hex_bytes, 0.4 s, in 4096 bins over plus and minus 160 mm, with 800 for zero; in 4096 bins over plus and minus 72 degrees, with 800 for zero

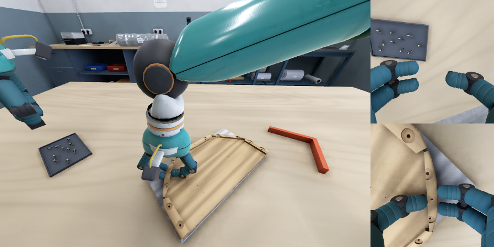R -40 274 169, -5 100 1, -99 -5 14, 11, tips 0 -14 129, 12 14 130, -12 13 131. L -296 141 200, 0 100 0, 82 0 -58, 30, tips 0 24 130, 12 -23 131, -12 -23 131. Base. Head 3 36. Camera 291, 0 59 81, 100 0 0

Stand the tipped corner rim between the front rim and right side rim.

800800800800800800FFF8008427FE8007C27FF8007C87FD800800800800800800C2C800800800800800800800800800800800800800800
